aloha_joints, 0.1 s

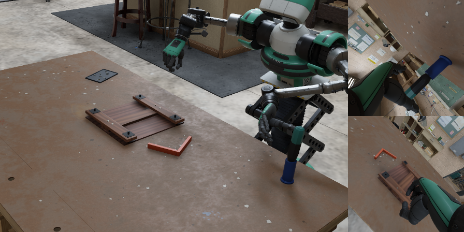R joints 105 66 -77 111 76 -70 32, 572 -230 932, 0 0 -100, 97 26 0, 8, tips 17 31 107, 18 64 108, 6 43 74, -10 40 66, -21 39 60. L joints 111 56 -111 108 11 -93 10, 614 393 916, 15 98 -8, -96 17 21, 96, tips 15 12 123, 21 -106 124, 4 -106 126, -13 -107 122, -28 -102 103. Torso joints 144. Base. Camera 1853 1182 1714, -60 -65 -47, -76 65 5
[1.940, 0.983, -1.933, 1.893, 0.184, -1.624, 0.168, 1.00, 0.015, 0.012, 0.123, 0.021, -0.106, 0.124, 0.004, -0.106, 0.126, -0.013, -0.107, 0.122, -0.028, -0.102, 0.103, 1.838, 1.157, -1.350, 1.933, 1.329, -1.221, 0.551, 0.08, 0.017, 0.031, 0.107, 0.018, 0.064, 0.108, 0.006, 0.043, 0.074, -0.010, 0.040, 0.066, -0.021, 0.039, 0.060, 0.144, 0.000, 0.000, 0.000]

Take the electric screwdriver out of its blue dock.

[1.931, 1.040, -1.936, 1.871, 0.157, -1.550, 0.160, 1.00, 0.015, 0.011, 0.123, 0.021, -0.105, 0.124, 0.004, -0.106, 0.126, -0.013, -0.107, 0.122, -0.028, -0.105, 0.102, 1.838, 1.158, -1.350, 1.933, 1.330, -1.221, 0.550, 0.08, 0.017, 0.031, 0.107, 0.018, 0.064, 0.108, 0.006, 0.043, 0.074, -0.010, 0.041, 0.066, -0.021, 0.039, 0.060, 0.144, 0.000, 0.000, 0.000]
